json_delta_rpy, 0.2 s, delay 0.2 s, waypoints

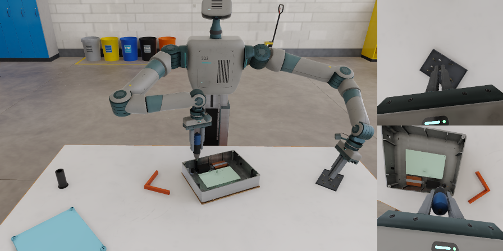R 418 -97 164, 1 0 -100, 40 -92 1, 37. L 469 566 39, 2 -33 -94, -100 -5 0, 7. Base. Camera 1604 -110 896, -89 -2 -46, -2 100 -1

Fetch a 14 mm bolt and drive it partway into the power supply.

{"right": {"position": {"x": 0.4, "y": 0.3, "z": -5.2}, "rotation": {"roll": 0.0, "pitch": 0.3, "yaw": 0.0}, "grip": 0.00}, "left": {"position": {"x": 0.0, "y": -0.8, "z": 0.7}, "rotation": {"roll": -0.1, "pitch": 0.1, "yaw": 0.5}, "grip": 0.07}, "base": {"forward": -0.2, "left": 0.4, "turn_left": 0.0}}
